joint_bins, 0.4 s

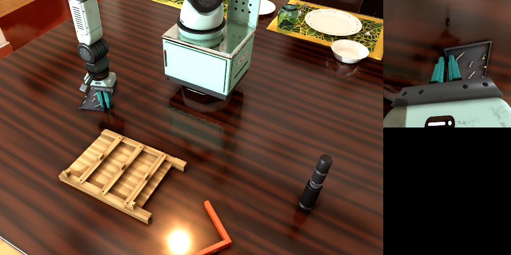R joints 40 54 -1 125 49 1 69, 275 -267 15, 0 0 -100, 36 -93 0, 12. Camera 919 451 813, -61 -34 -71, -49 87 0

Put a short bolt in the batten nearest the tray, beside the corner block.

125 124 124 130 128 132 129 32
